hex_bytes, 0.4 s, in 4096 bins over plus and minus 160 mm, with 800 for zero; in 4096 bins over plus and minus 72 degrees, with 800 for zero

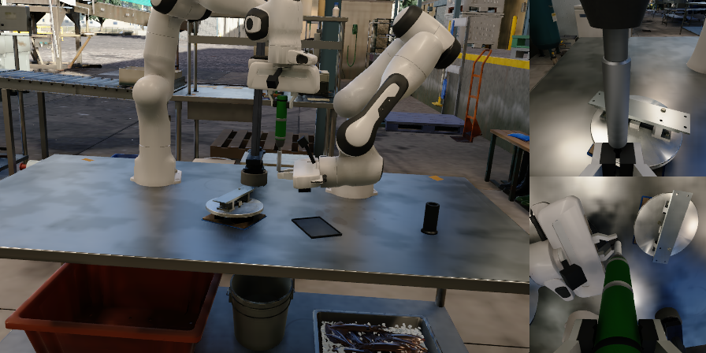R 56 188 1451, 0 100 1, -94 0 33, 30. L 66 394 1452, -99 11 7, 7 0 100, 3. Camera 1309, 1 27 96, 100 -4 0

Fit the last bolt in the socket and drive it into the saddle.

800800800800800800FF0800800800800800800C76
